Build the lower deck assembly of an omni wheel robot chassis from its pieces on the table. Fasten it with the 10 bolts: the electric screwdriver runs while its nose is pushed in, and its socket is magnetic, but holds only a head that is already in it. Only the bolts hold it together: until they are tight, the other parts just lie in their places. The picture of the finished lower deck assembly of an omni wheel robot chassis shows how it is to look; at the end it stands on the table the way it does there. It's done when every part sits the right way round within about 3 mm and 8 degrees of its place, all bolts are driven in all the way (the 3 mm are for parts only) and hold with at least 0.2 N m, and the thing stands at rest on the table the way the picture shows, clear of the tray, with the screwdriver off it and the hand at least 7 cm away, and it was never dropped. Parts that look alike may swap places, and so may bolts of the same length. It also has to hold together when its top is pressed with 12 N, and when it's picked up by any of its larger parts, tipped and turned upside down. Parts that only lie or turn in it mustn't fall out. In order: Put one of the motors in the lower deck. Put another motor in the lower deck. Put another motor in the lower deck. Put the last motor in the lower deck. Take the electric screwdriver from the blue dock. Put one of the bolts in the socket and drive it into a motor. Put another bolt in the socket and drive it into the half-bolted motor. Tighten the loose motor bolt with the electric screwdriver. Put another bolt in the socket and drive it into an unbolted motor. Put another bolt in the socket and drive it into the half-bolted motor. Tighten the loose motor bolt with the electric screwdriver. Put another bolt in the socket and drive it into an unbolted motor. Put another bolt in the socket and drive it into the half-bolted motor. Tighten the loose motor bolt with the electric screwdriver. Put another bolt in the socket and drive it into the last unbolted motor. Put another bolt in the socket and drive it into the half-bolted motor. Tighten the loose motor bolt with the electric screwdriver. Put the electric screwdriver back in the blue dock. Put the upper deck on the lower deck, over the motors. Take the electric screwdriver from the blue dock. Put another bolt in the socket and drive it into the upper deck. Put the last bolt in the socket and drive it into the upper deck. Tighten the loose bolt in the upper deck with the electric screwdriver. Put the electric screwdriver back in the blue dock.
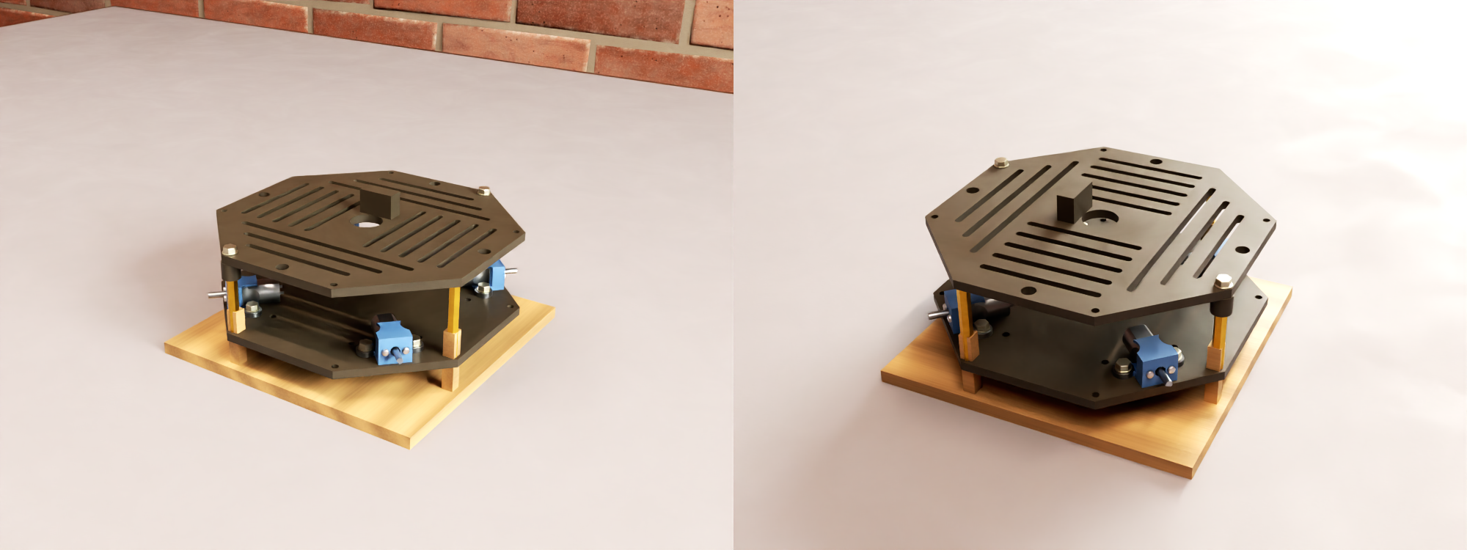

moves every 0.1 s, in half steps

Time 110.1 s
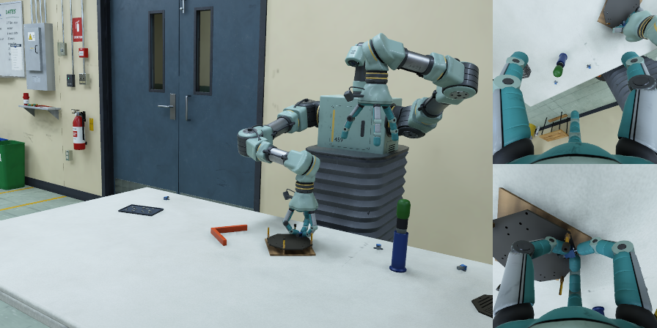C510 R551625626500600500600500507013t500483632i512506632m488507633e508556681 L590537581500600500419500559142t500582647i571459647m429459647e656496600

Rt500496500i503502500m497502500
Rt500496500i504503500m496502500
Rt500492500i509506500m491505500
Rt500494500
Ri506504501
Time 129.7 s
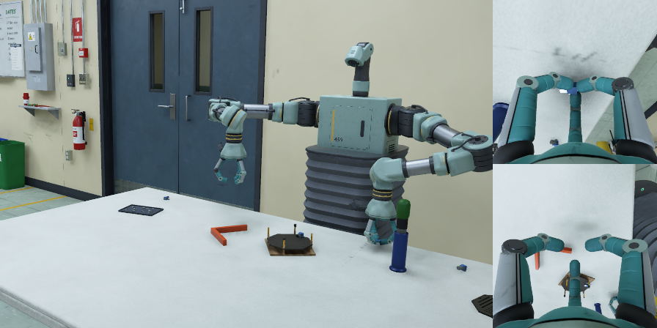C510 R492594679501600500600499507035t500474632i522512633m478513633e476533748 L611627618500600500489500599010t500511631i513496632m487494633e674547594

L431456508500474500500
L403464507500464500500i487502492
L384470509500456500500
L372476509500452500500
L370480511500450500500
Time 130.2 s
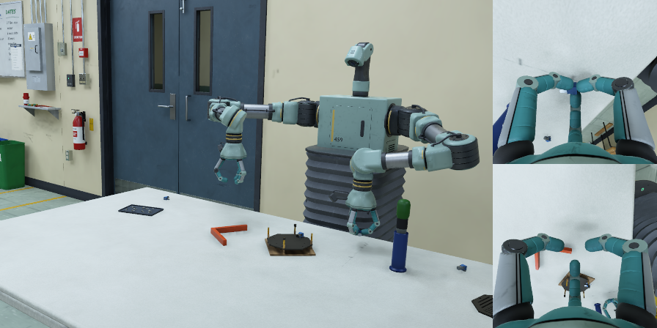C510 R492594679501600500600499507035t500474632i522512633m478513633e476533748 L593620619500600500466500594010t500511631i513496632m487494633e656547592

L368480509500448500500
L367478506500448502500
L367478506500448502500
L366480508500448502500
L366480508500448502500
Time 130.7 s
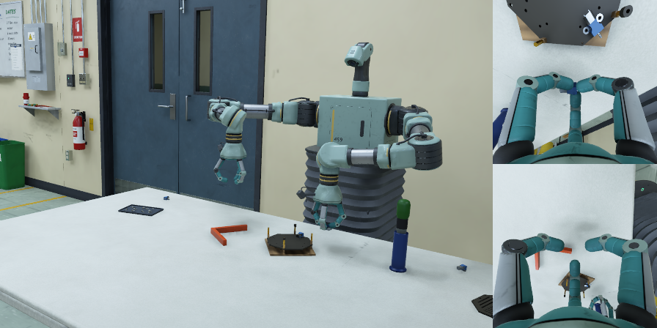C510 R492594679501600500600499507035t500474632i522512633m478513633e476533748 L569617620500600500438500579010t500511631i512496632m487494633e632549596

L364480510500448502500
L366480508498448502500
L371480507498448502500
L377482506500450502500
L387490506500456502500e396508570
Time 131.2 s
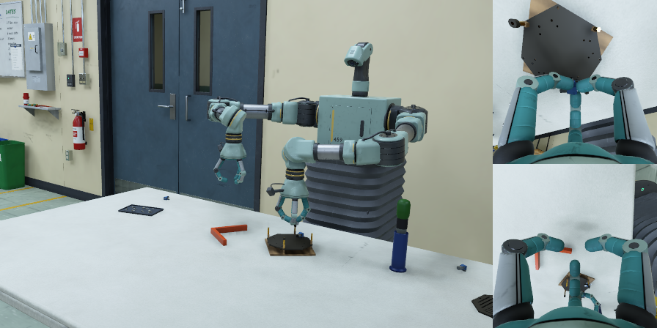C510 R492594679501600500600499507035t500474632i522512633m478513633e476533748 L540614621500600500413500549010t500511631i512496632m487494633e608548606

L409508506500464502500
L434524506500474500500
L462540505
L483546505498492502500
L496540501
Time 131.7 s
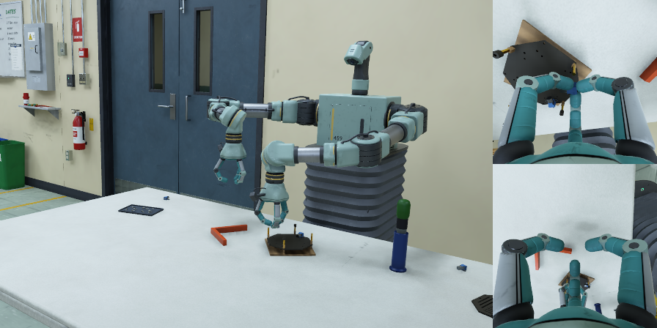C510 R492594679501600500600499507035t500474632i522512633m478513633e476532748 L526617622501600501406500533010t500511631i512496632m487494633e596552616

L500530500
hold
L502506500
hold
Lt500496498
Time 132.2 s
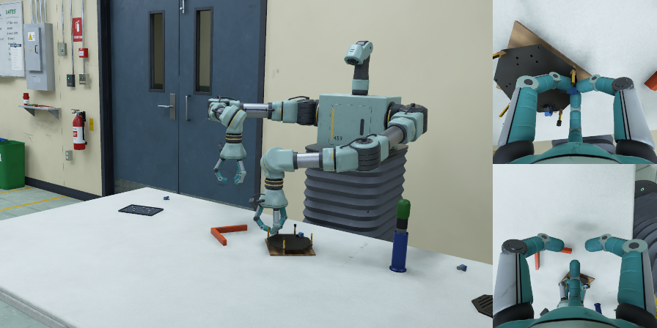C510 R492594679501600500600499507035t500474632i522512633m478513633e476532748 L526622622500600500405500532010t500511631i512496632m487494633e596555617

Lm513505491
hold
hold
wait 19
Li487501491
hold
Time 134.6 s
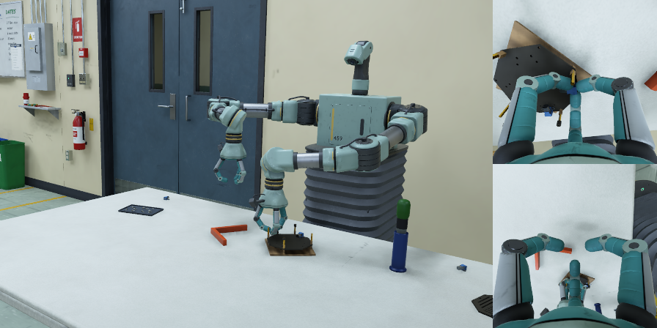C510 R492594679501600500600499507035t500474632i522512633m478513633e476532748 L526623622500600500405500533010t500511631i512496632m487494633e596555617

hold
Lt500497498
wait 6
Lm514504491
L504498503500498500500
L506500503500494500500
L506504503500490500500
L506508503500486500500
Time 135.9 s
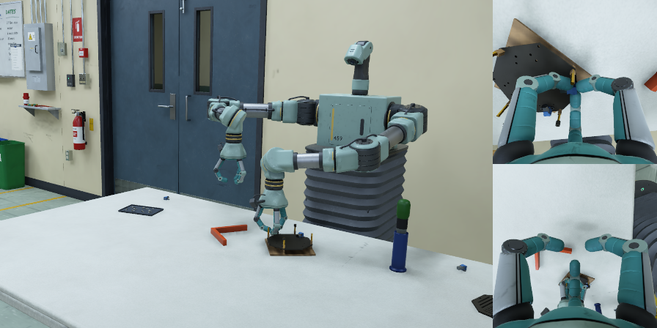C510 R492594679501600500600499507035t500474632i522512633m478513633e476532748 L526623623500600500405500530010t500511631i512496632m487494633e596555617

L506510503500486500500
L506508503500488500500
L506506503
hold
Lt500498499i493501496m507502496
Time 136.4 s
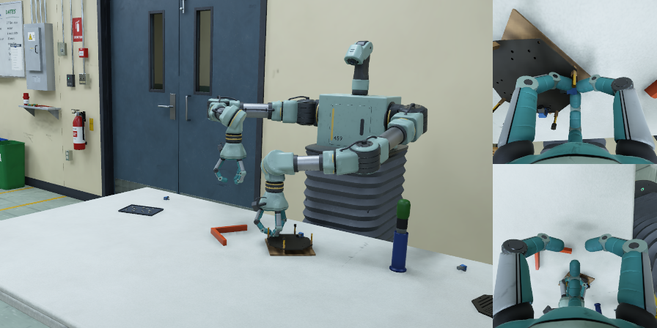C510 R492594679501600500600499507035t500474632i522512633m478513633e476532748 L526625623500600500403500523010t500511631i512496632m487494633e596557617

Lt500500499i499500500m501500500
Lt500502500i501499500m499499500
Lt500503500i503498500m498499500
Lt500504501i504497500m497498500
Lt500509502i507495500m494496500
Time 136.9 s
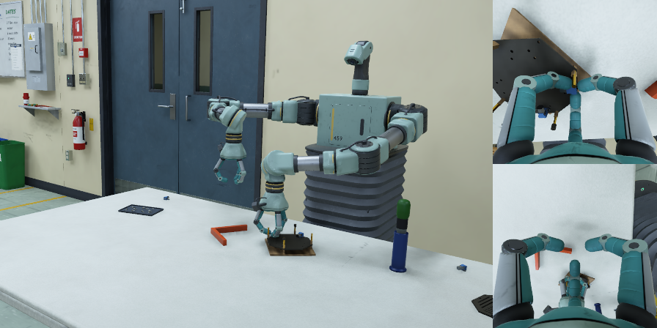C510 R492594679501600500600499507035t500474632i522512633m478513633e476532748 L526625623500600500403500523016t500514631i515494632m485492633e596557617

Lt500512501i508493500m492495499
hold
Lt500505500m497497500
hold
hold
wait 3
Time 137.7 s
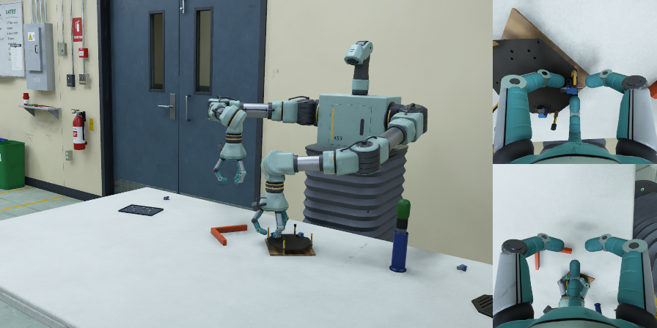C510 R492594679501600500600499507035t500474632i522512633m478513633e476532748 L526625623500600500403500523036t500526632i523488632m477487633e596557617

L502494500
L502490500
L502478500
L504462503
L504450501
L504446501
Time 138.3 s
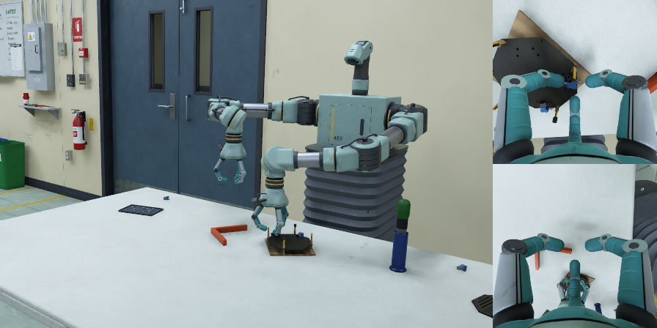C510 R492594679501600500600499507035t500474632i522512633m478513633e476532748 L526621623500600500403500523036t500526632i523488632m477487633e596554616

L504452501
L504460501
L504474503
L504484501
hold
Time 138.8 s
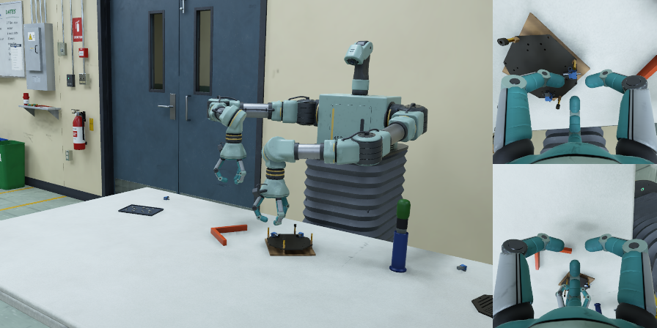C510 R492594679501600500600499507035t500474632i522512633m478513633e476532748 L526614623500600500403500523036t500526632i523488632m477487633e596549615

hold
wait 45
L504496503
L509490504
L522482504
L542466504
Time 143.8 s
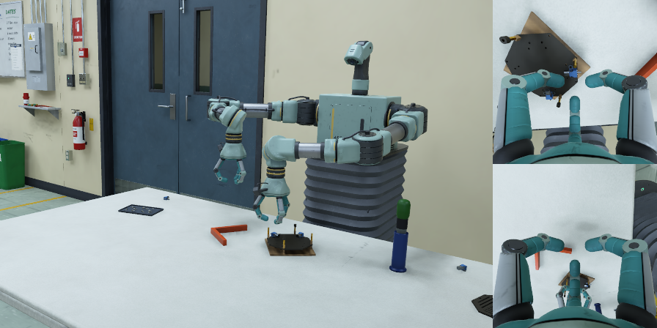C510 R492594679501600500600499507035t500474632i522512633m478513633e476532748 L527613623500600500403500523036t500526632i523488632m477487633e597549614

L562450503
L582434505e564474449
L596422507
L608418508
L615416505
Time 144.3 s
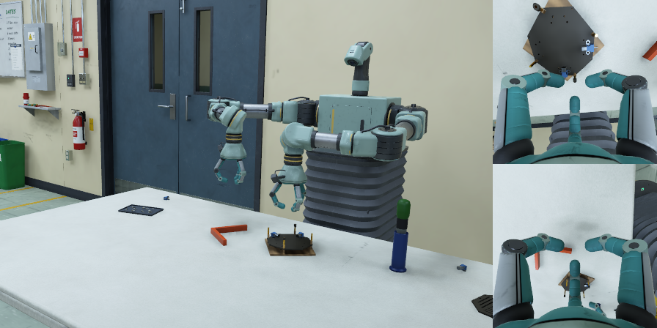C510 R492594679501600500600499507035t500474632i522512633m478513633e476532748 L542601624500600499403500523036t500526632i523487632m477487633e610543604

L620422499
L620428497502498498500
L623436494
L626442490
L631452485e615480470
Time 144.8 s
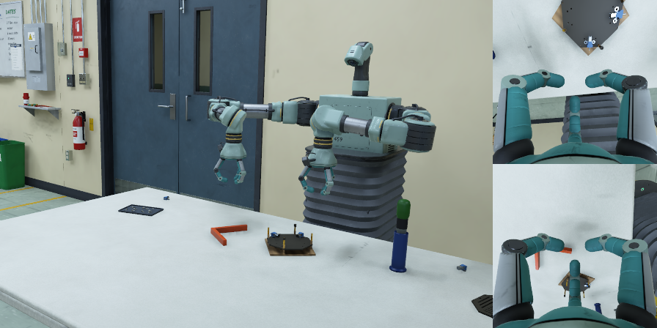C510 R492594679501600500600499507035t500474632i522512633m478513633e476532748 L566588623500600500403500523036t500526632i523487632m477487633e630535595

Re501496494 L634462480
L637478472
L636488466500498500500
L637496462
L635500460
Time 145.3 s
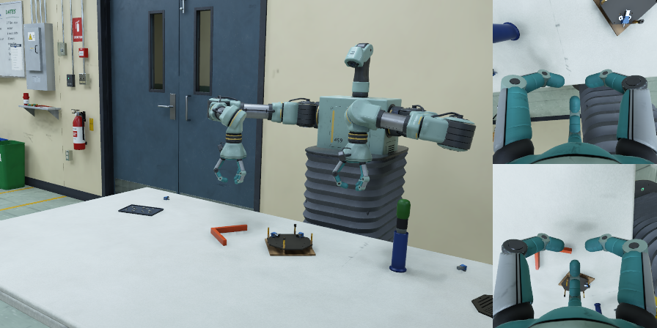C510 R492594679501600500600499507035t500474632i522512633m478513633e476532748 L592583617499600500402499522036t500526632i523487632m477487633e657534591

L634502457
L630502457
L628506456
L624510453
L623522451500498498500
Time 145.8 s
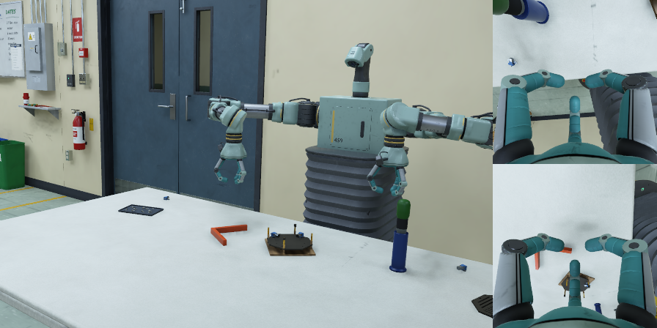C510 R492594679501600500600499507035t500474632i522512633m478513633e476532748 L617584608499600500402499522036t500526632i523487632m477487633e686533597

L617532448
L614544443
L610552441
L605560438
L601568439e572506554
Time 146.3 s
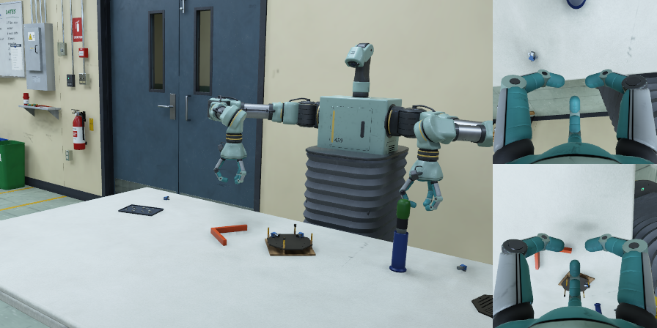C510 R492594679501600500600499507035t500474632i522512633m478513633e476532748 L637592598500600501402500521036t500526632i523487632m477487633e709536609

L597572438
L590576439
L584582438498498500500
L578584441
L567578447
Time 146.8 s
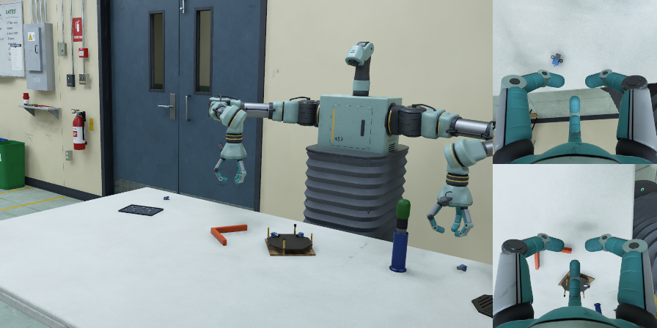C510 R492594679501600500600499507035t500474632i522512633m478513633e476531748 L656609584500600501402500520036t500526632i523487632m477487633e718537616

L555568455
L538550470
L523532484
L511516494
hold
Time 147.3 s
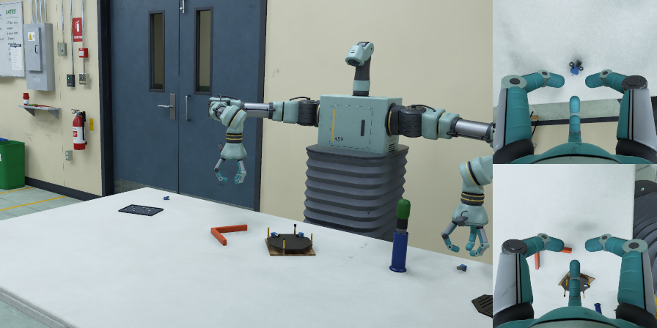C510 R492594679501600500600499507035t500474632i522512633m478513633e476531748 L664619578500600500402500520036t500526632i523487632m477487633e719538617

L502500500
hold
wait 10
L500500502
L499504504
L499512504
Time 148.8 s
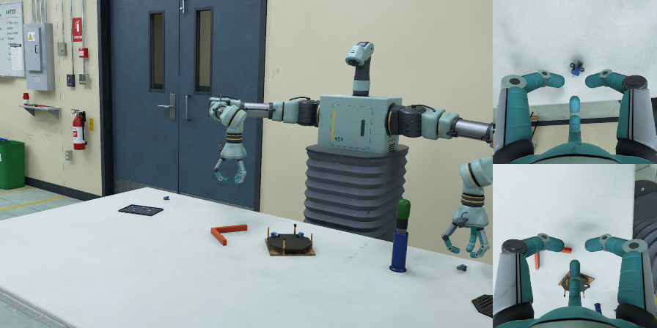C510 R492594679501600500600499507035t500474632i522512633m478513633e476531748 L664620578500600500402500520036t500526632i523487632m477487633e719539617

L499524504
L499536504
L499544506
L499544506
L499536504
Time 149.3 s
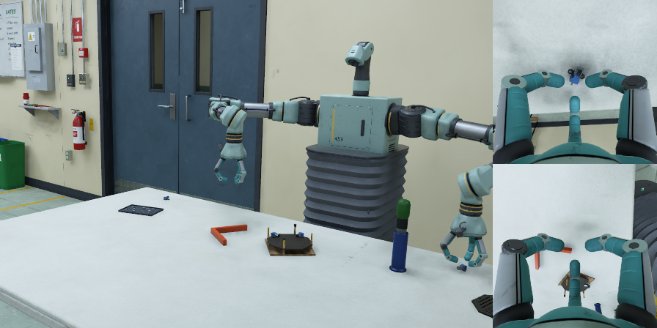C510 R492594679501600500600499507035t500474632i522512633m478513633e476531748 L664628578500600500402500520036t500526632i523487632m477487633e717541616

L502526502
L502514500
L500508500
hold
L500500502500502500500
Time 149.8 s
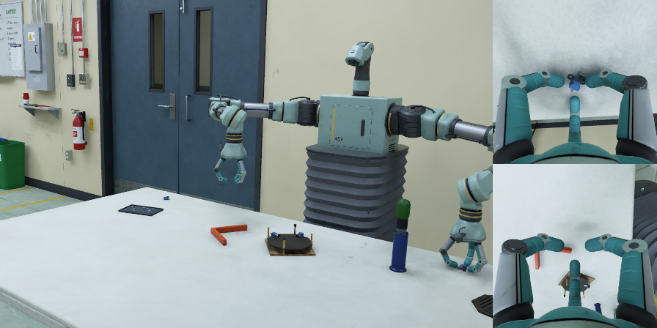C510 R492594679501600500600499507035t500474632i522512633m478513633e476531748 L664631578500600500402500520036t500526632i523487632m477487633e716542615

hold
hold
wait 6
Lt500494500i496502500m505503500
hold
Li496502500
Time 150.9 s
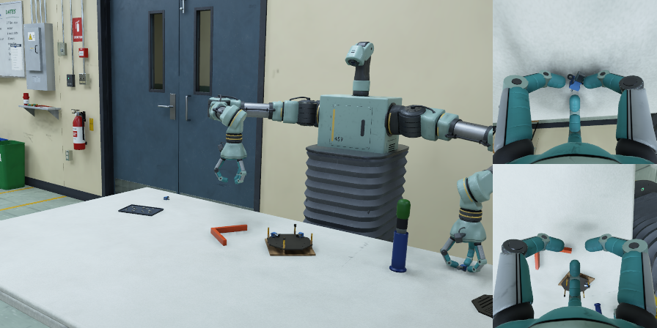C510 R492594679501600500600499507035t500474632i522512633m478513633e476531748 L664631578500600500402500521029t500521632i520489633m481489633e716542615

Lt500497500i496502500m505503500
Lt500498500i496502500m505503500
Lt500497500i496502500m505503500
Lt500497500i496502500m505503500
Lt500496500i496502500m505503500
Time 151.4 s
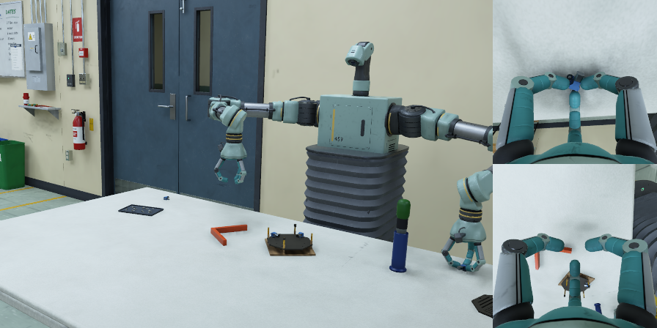C510 R492594679501600500600499507035t500474632i522512633m478513633e476531748 L664631578500600500402500521017t500517633i515491633m487492633e716542615

Lt500496500i496502500
Lt500498500i500500499m501500499
Lt500499498i496502497m504502497
Lt500496496i492505494m508504494
Lt500493495i488507492m511506492
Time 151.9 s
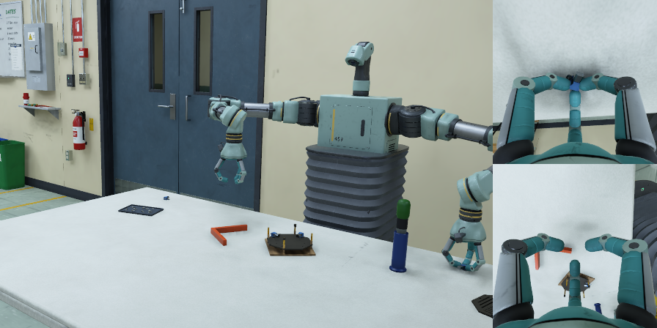C510 R492594679501600500600499507035t500474632i522512633m478513633e476531748 L664631578500600500402500521012t500515632i514492632m491495631e716542615

Lm509504494
Lt500493496i488508492m508502496
hold
hold
Li489509491
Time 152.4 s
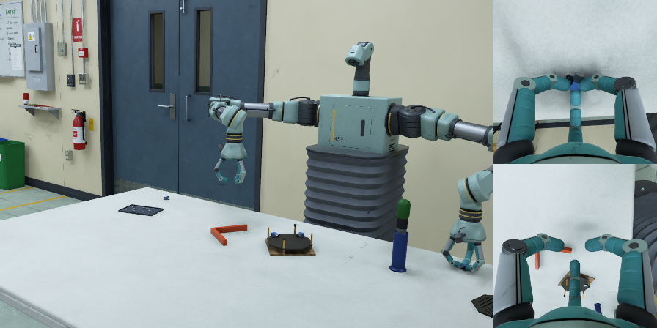C510 R492594679501600500600499507035t500474632i522512633m478513633e476531748 L664631578500600500402500521010t500514632i513491633m492497631e716542615

Lm508500496
Lt500493495
hold
Li489510491
hold
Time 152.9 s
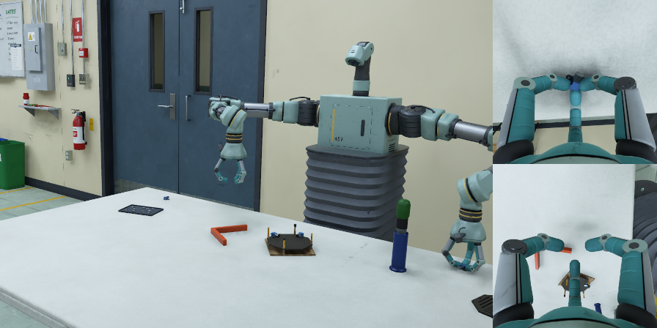C510 R492594679501600500600499507035t500474632i522512633m478513633e476531748 L664631578500600500402500521010t500514632i513492633m493497631e716542615

Lm507499496
hold
Lm507499497
Li489511491
hold
Li489511490m507498497
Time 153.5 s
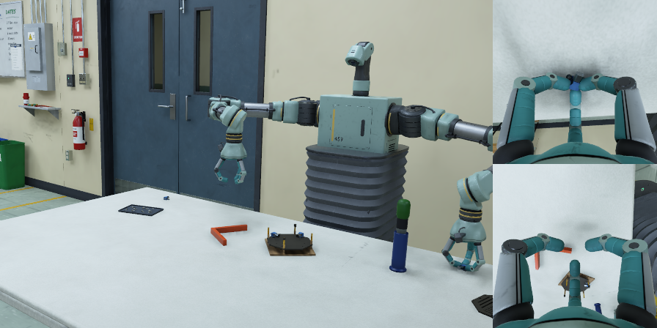C510 R492594679501600500600499507035t500474632i522512633m478513633e476531748 L664631578500600500402500521010t500514632i514492633m493497631e716542615

hold
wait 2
Lm506498498
hold
Li489512490m506497498
hold
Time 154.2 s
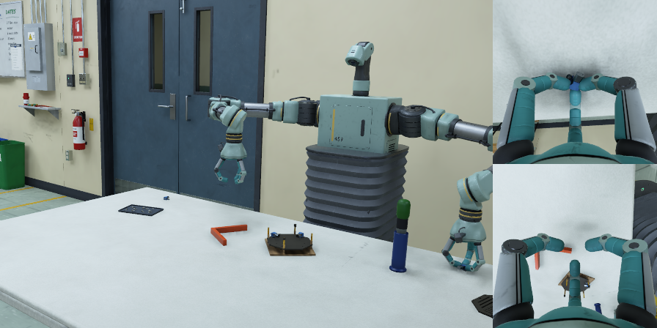C510 R492594679501600500600499507035t500474632i522512633m478513633e476531748 L664631578500600500402500521010t500514632i514492633m493497631e716542615

Li489512489
hold
Lm505497499
hold
Lm504497499
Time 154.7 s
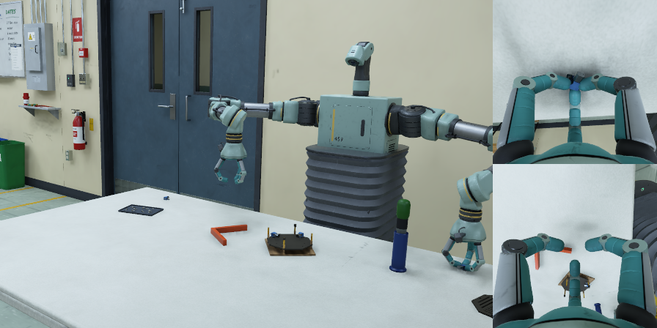C510 R492594679501600500600499507035t500474632i522512633m478513633e476531748 L664631578500600500402500521010t500514632i515493633m493496631e716542615

hold
hold
hold
hold
Li488511489
hold
Lm503497500
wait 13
L500496502
L500492502
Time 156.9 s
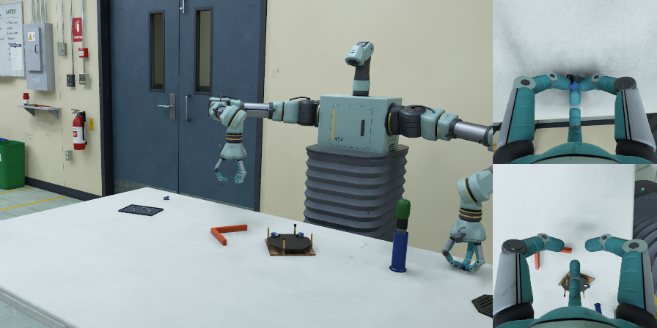C510 R492594679501600500600499507035t500474632i522512633m478513633e476531748 L664631578500600500402500521010t500514632i514493633m493496632e716542615

L500484502
L497472504
L495458507m503498499
L485444514500504500500
L471432525500510500500
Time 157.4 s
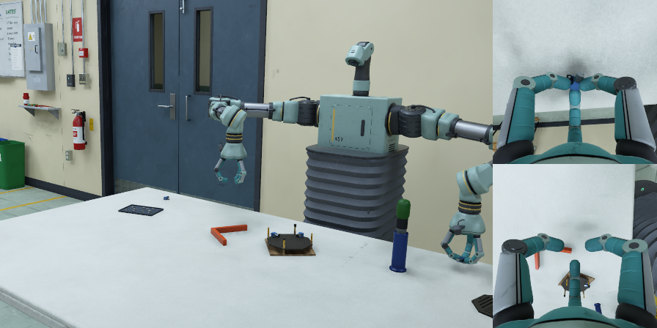C510 R492594679501600500600499507035t500474632i522512633m478513633e476531748 L663624579500600500402500522010t500515632i514493633m493496632e717540616

L452426538500516500500
L434420551500522500500i487511488
L422420559500526500500
L413424564500528500500
L409428565500530500500
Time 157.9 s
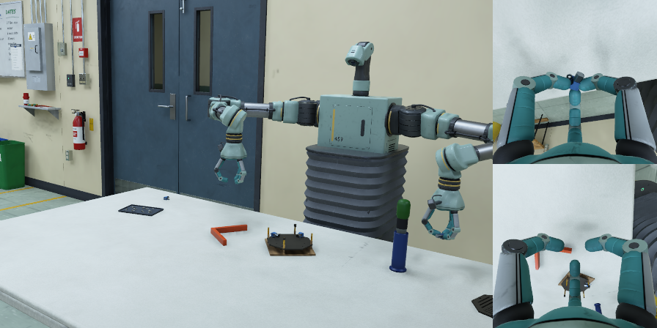C510 R492594679501600500600499507035t500474632i522512633m478513633e476531748 L649610589500600500407500537010t500515632i514493633m493496632e715539614

L405432564500532500500e440490452
Re501506496 L399434561500534500500
L394438556500534500500e409488439
R502500502 L389448551500536500500
L383454542500536500500
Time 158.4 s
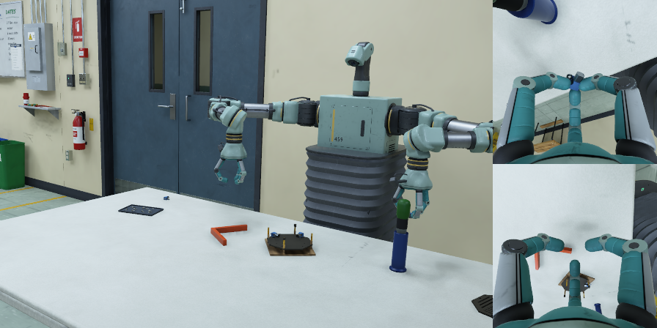C510 R492594679501600500600499507035t500474632i522512633m478513633e476532748 L628598600500600500418500557010t500515632i514493633m493496632e701537604

L377462537500538500500
L374472534502540500500
L370478531502540500500
L371480529500540500500
L370484523500540500500
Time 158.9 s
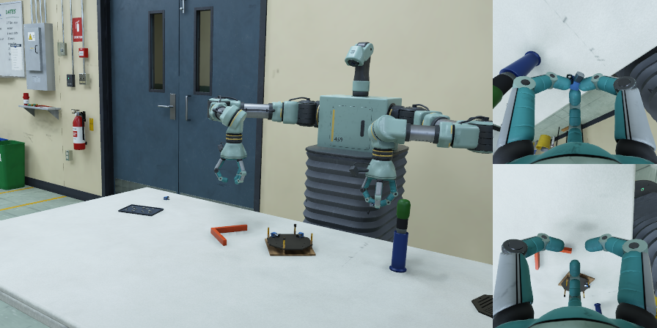C510 R492594679501600500600499507035t500474632i522512633m478513633e476532748 L603593606500600500436500577010t500515632i514493633m493496632e675535594

L369492519500538500500
L368502513500538502500
L367514504500538502500
L369524496500538502500
L372536489500536502500
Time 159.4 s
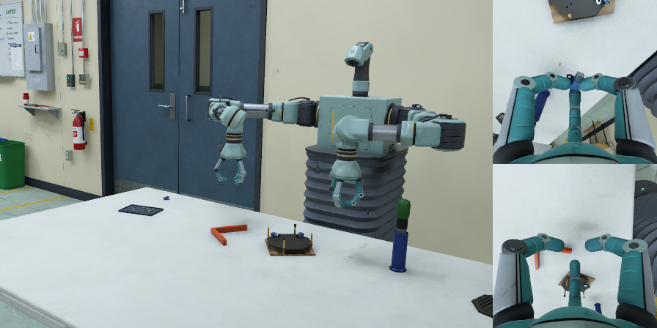C510 R492594679501600500600499507035t500474632i522512633m478513633e476532748 L576595607501600501459500591010t500514632i514493633m493496632e648534592

L375546481500534502500
L382552477500532502500
L397558475498528502500
L417562477498524502500
L442568483498518502500
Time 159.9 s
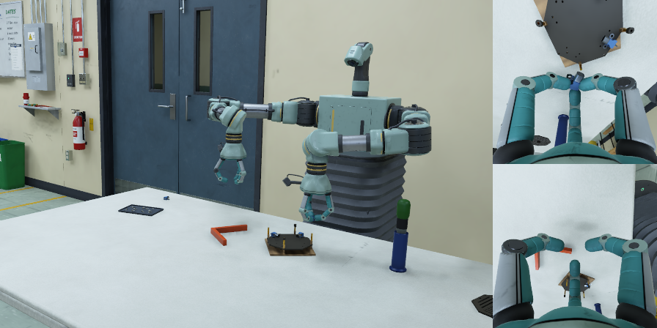C510 R492594679501600500600499507035t500474632i522512633m478513633e476532748 L555607603501600500478500597010t500514632i514493633m493496632e626538596

L467570490
L487570496
L498564498500502502500
L502554498
L504540501
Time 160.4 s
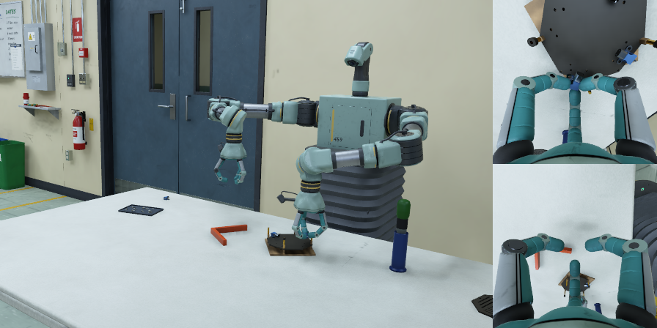C510 R492594679501600500600499507035t500474632i522512633m478513633e476532748 L552619602500600500481500598010t500514632i514493633m493496632e621547599

L502524502
L502512502
hold
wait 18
Li487510488
hold
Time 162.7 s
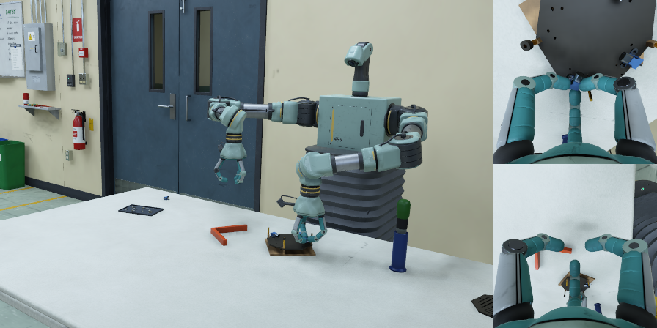C510 R492594679501600500600499507035t500474632i522512633m478513633e476532748 L551622602500600500481500598010t500514632i514493633m493496632e621549599

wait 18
L504498501
L504502501
L506506503e499514504
L506510503
L506512501
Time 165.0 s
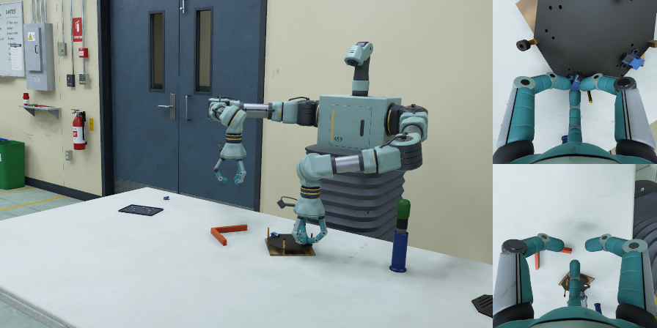C510 R492594679501600500600499507035t500474632i522512633m478513633e476532748 L552624602500600500481500598010t500514632i514493633m493496632e621550600

L506512501
hold
L504502501
L504500501t500495497i491507493m502499500
Lt500499499i498502498m501500500
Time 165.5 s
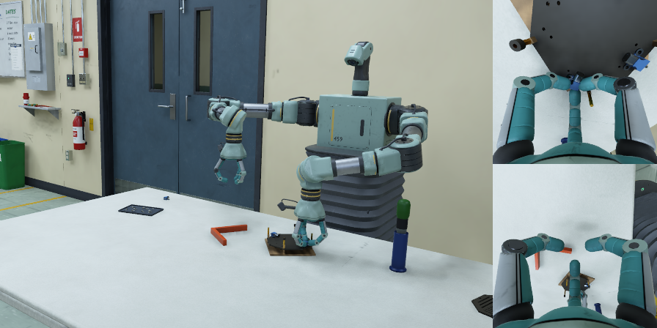C510 R492594679501600500600499507035t500474632i522512633m478513633e476532748 L552625602500600500481500598010t500515632i514493633m493496632e622551600

Lt500501500i501500500m499499500
Lt500503500i502499500m498498500
Lt500504500i503498500m496497500
Lt500506500i504497500m493496500
Lt500509501i509494500m486492501
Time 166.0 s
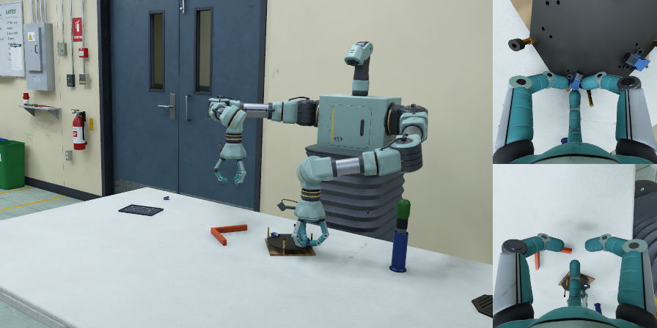C510 R492594679501600500600499507035t500474632i522512633m478513633e476532748 L552625602500600500481500598021t500520632i518490633m488493632e622551600

Lt500507500i505496500
Li503498500m492495501
hold
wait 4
L502496500
L502490500
